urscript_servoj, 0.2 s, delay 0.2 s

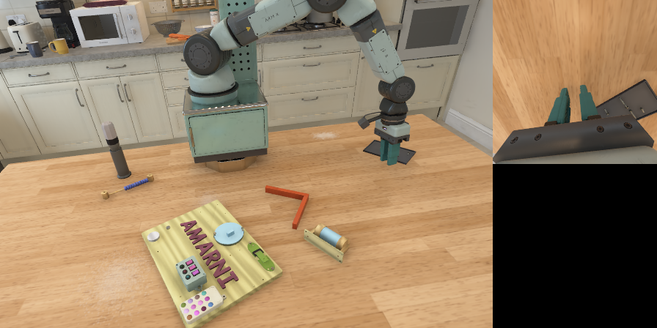R joints -64 60 8 89 -24 29 -9, 210 483 53, 10 5 -99, -99 -13 -10, 22. Camera 945 -31 575, -84 8 -54, 13 99 -7
servoj([-1.1148, 1.0510, 0.1456, 1.5463, -0.4163, 0.5061, -0.1624])
rq_move(195)

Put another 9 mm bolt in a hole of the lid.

servoj([-1.1922, 1.1924, 0.2694, 1.2443, -0.5127, 0.6893, -0.4396])
rq_move(196)
